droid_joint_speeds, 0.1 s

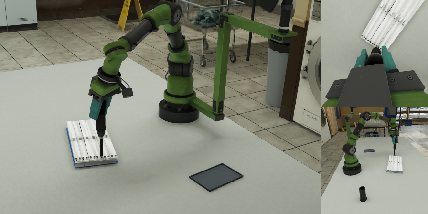R joints -43 34 -14 74 -36 87 69, 447 218 946, 16 -26 -95, -86 -50 0, 37. Camera 950 1445 1538, -47 -79 -40, -87 50 3

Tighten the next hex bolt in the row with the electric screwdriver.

[-0.01, -0.04, 0.00, 0.04, -0.01, 0.01, 0.01, 1.00]
